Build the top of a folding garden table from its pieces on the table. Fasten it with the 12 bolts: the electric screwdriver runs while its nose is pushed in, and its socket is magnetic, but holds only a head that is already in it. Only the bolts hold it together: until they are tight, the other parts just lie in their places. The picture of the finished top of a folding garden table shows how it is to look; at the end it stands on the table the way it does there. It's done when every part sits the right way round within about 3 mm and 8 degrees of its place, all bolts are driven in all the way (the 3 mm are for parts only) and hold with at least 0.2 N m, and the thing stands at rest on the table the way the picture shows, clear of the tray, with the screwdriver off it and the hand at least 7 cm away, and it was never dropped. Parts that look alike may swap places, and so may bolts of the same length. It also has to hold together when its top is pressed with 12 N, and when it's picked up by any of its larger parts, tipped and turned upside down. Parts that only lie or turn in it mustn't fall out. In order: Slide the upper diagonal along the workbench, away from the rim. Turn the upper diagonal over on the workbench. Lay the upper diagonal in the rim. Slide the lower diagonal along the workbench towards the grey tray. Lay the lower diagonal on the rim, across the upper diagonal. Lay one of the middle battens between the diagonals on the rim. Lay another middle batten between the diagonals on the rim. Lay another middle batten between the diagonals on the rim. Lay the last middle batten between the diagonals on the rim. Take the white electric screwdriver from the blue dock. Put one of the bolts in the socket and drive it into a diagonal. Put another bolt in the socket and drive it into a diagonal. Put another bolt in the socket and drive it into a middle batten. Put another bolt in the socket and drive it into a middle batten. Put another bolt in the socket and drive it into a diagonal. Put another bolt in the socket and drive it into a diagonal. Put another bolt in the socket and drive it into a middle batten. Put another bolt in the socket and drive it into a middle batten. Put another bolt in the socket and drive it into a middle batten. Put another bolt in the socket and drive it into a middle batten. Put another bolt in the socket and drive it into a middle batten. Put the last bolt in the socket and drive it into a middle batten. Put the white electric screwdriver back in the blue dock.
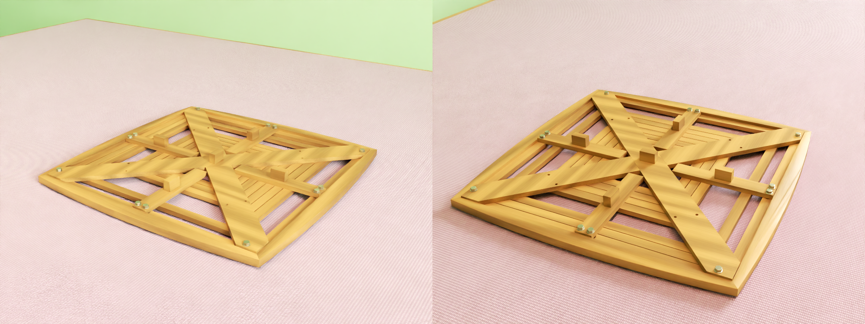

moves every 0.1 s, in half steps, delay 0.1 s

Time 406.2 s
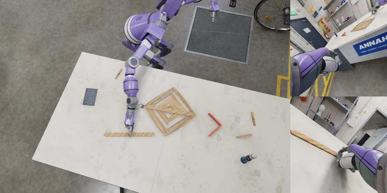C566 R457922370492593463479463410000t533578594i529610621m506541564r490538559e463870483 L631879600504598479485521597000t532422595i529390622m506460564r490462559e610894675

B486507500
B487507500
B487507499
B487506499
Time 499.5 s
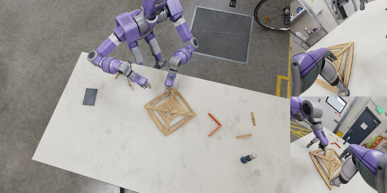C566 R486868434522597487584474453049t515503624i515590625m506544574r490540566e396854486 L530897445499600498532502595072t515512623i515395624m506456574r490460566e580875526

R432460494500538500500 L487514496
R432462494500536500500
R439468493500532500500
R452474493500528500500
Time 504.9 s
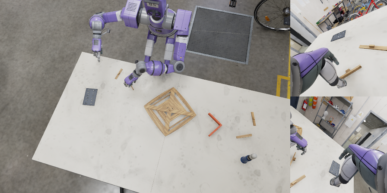C566 R405856491497597474490474404049t515503624i515590625m506544574r490540566e398860586 L457906457500600500589500545032t515487625i515423625m506457574r490460566e550879480

Lt500491500i500512500
Lt500491500i500505500
Lt500490500i500505500
Lt501494498i501509498r500500499
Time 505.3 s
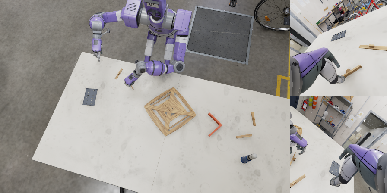C566 R405857491497597474490474404049t515503624i515590625m506544574r490540566e398860586 L457906457500600500589500545017t515476625i515432626m506457574r490460566e550879480

Lt501486496i502519495m500500497r500500497
Lt502477492i504525490
Li503519492m501500497r500500497
Lt499509503i498485504m500500502r500500503
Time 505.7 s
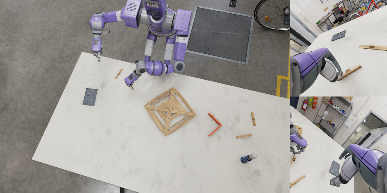C566 R405857491497597474490474404049t515503624i515590625m506544574r490540566e398860586 L457906457500600500589500545000t516461621i518451620m506457571r490460563e550879480

Li497484505r500500503
Lt499510503
Lm500500501
hold
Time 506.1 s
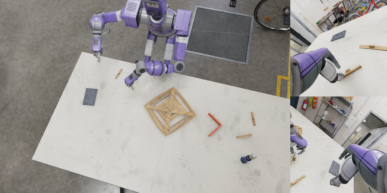C566 R405857491497597474490474404049t515503624i515590625m506544574r490540566e398860586 L457906457500600500589500545011t515472624i516436625m506456574r490460566e550879480

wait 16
L502502501
L510518502
L518534504
L516538503
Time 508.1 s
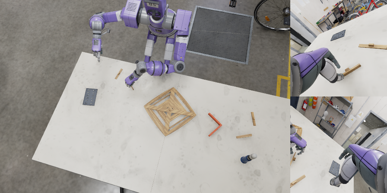C566 R405857491497597474490474404049t515503624i515590625m506544574r490540566e398860586 L459909458500600500589500545011t515472624i516436625m506456574r490460566e552880481

L508532502
L507520503
L511510505
L514502507
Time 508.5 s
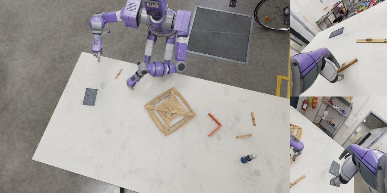C566 R405857491497597474490474404049t515503624i515590625m506544574r490540566e398860586 L461914458500600499589500545011t515472624i516436625m506456574r490460566e554882482

L514500509
L512496508
L510492507
L502484505
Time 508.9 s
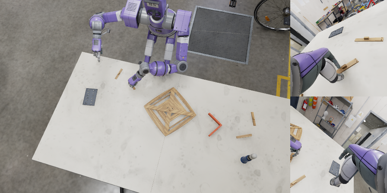C566 R405857491497597474490474404049t515503624i515590625m506544574r490540566e398860586 L463913460500600499589500545011t515472624i516436625m506456574r490460566e556883483

L491480505502502501500
L479482508
L475490510500500500500
L482496509
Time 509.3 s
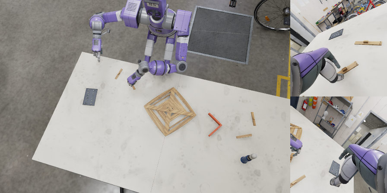C566 R405857491497597474490474404049t515503624i515590625m506544574r490540566e398860586 L460910462500600500590500545011t515472624i516436625m506456574r490460566e554882482

hold
hold
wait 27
L500502500
L498510504
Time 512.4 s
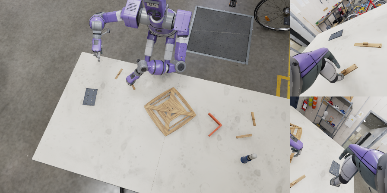C566 R405856491497597474490474404049t515503624i515590625m506544574r490540566e398860586 L460910462500600500589500545011t515472624i516436625m506456574r490460566e553882482

L497518507500502500500
L496522505
L497522501
L500514500
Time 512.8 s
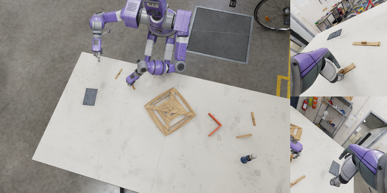C566 R405857491497597474490474404049t515503624i515590625m506544574r490540566e398860586 L459914463500600500590500544011t515472624i516436625m506456574r490460566e553884484

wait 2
Lt500497500i500501500
Lt500495500i500503500
hold
Lt500496500i500504500
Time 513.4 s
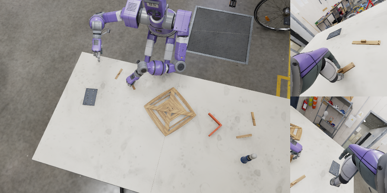C566 R405857491497597474490474404049t515503624i515590625m506544574r490540566e398860586 L459914463500600500590500544007t515468624i516437625m506457574r490460566e553884484

Lt500496500i500504500
Li500504500
Lt500496500i500504500
Lt500498499i500502499
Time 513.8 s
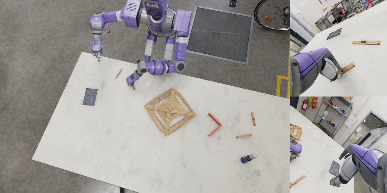C566 R405857491497597474490474404049t515503624i515590625m506544574r490540566e398860586 L459914463500600500590500544001t515465624i516441625m506457574r490460566e553884484

Lt500497499i500503499m500500498r500500498
Lt500497499m500500497r500500497
hold
Lm500500497r500499498
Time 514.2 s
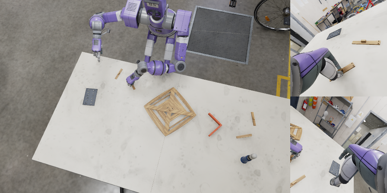C566 R405857491497597474490474404049t515503624i515590625m506544574r490540566e398860586 L459914463500600500590500544000t515463624i516443625m506456572r490460564e553884484

hold
Lr500499499
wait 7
L500488500
L500472500
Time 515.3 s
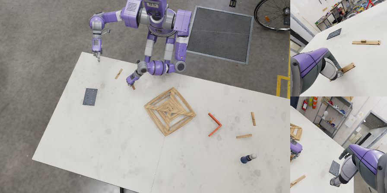C566 R405857491497597474490474404049t515503624i515590625m506544574r490540566e398860586 L459914463500600500590500544000t515463624i516443625m506456570r490459562e553884484

L500450500
L502438501
L503438499e492472479
L501448498
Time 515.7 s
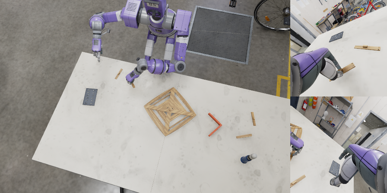C566 R405856491497597474490474404049t515503624i515590625m506544574r490540566e398860586 L459904463500600500590500544000t515463624i516443625m506456570r490459562e552881481

L501470498
L499488502
hold
hold
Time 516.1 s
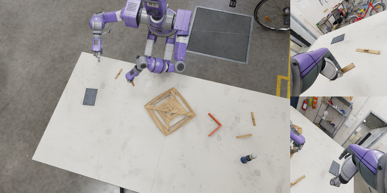C566 R405857491497597474490474404049t515503624i515590625m506544574r490540566e398860586 L459898463500600500590500544000t515463624i516443625m506456570r490459562e551878479

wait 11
Lt501497500
hold
hold
Li500503499
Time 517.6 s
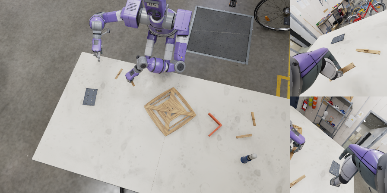C566 R405857491497597474490474404049t515503624i515590625m506544574r490540566e398860586 L459898463500600500590500544000t515463624i516443625m506456570r490459562e551878479

Lt500497499
hold
hold
hold
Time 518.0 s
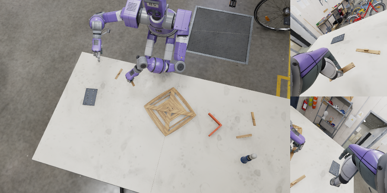C566 R405857491497597474490474404049t515503624i515590625m506544574r490540566e398860586 L459898463500600500590500544000t515463624i516443625m506456570r490459562e551878479

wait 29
Li500503500
hold
hold
Lt500496499i500504499
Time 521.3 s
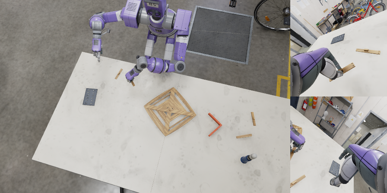C566 R405857491497597474490474404049t515503624i515590625m506544574r490540566e398860586 L459898463500600500590500544000t515463624i516443626m506456570r490459562e551878479

hold
hold
Li501504499
hold
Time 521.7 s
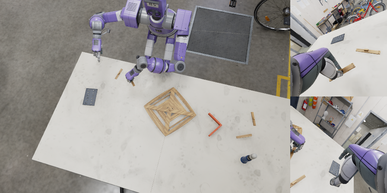C566 R405857491497597474490474404049t515503624i515590625m506544574r490540566e398860586 L459898463500600500590500544000t515462624i516443626m506456570r490459562e551878479

hold
hold
hold
hold
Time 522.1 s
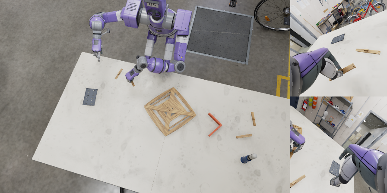C566 R405857491497597474490474404049t515503624i515590625m506544574r490540566e398860586 L459898463500600500590500544000t515462624i516443626m506456570r490459562e551878479

hold
Lt501496499
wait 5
L501500498
L510500489
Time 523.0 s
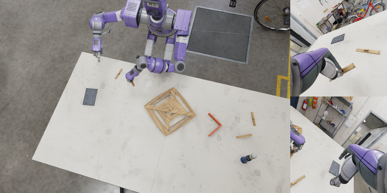C566 R405857491497597474490474404049t515503624i515590625m506544574r490540566e398860586 L459898463500600500590500544000t515462624i516443626m506456570r490459562e551878479

L524502474500498500500
L544502454502496501500
L560502440502496501500
L572502428502496501500
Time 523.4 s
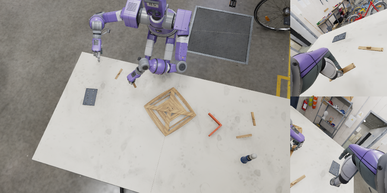C566 R405857491497597474490474404049t515503624i515590625m506544574r490540566e398860586 L466899456500600500589500546000t516462624i516443626m506456570r490459562e558877478

L576506425500494500500
L575506423500494500500
L572506423503494499500
L573502422
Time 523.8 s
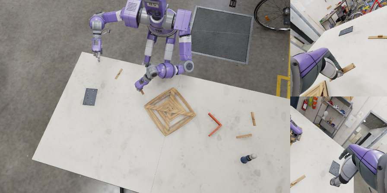C566 R405856491497596474490474404049t515503624i515590625m506544574r490540566e398860586 L481900441500600501587500549000t516462624i516443626m506456570r490459562e569875477

L575502423500496500500
L573500426500494500500
L573500426502494501500
L572500423502494501500
